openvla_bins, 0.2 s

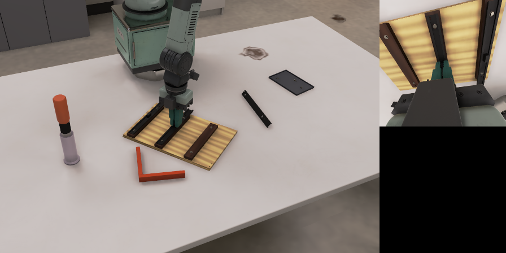R -44 -17 1370, -2 78 62, -88 -31 36, 7. Camera 884, 2 -78 -63

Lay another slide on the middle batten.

128 129 129 128 127 128 0
